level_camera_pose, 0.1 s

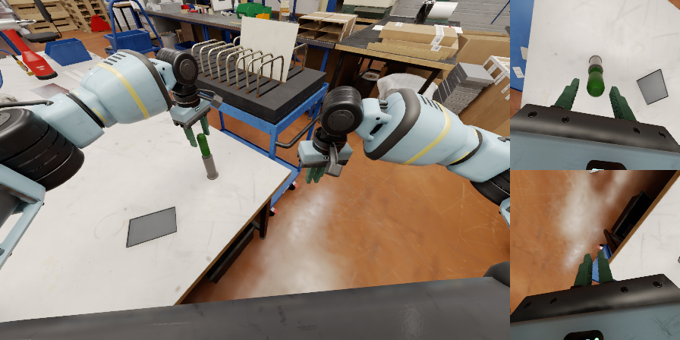R 163 380 296, 0 100 0, -100 0 -8, 12. L -181 354 447, 1 100 0, -43 1 -90, 56. Base. Camera 551, 0 76 65, 100 0 0
R541595324500600500400500492012 L455588362501600500457501410056 B500500500

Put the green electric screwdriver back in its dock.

L455579362501600500457500410056
